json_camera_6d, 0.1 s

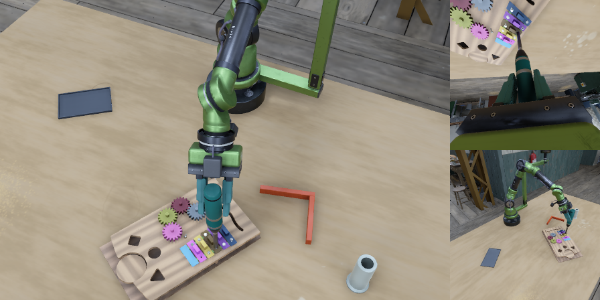R -20 110 937, -3 95 32, 99 7 -12, 36. Camera 993, 0 -63 -78
{"arm": {"position": [-0.020, 0.110, 0.937], "rotation": [0.133, -0.316, 0.940, 0.991, 0.073, -0.116], "gripper": 0.036}}

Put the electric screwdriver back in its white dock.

{"arm": {"position": [-0.020, 0.111, 0.938], "rotation": [0.132, -0.308, 0.942, 0.991, 0.072, -0.115], "gripper": 0.000}}
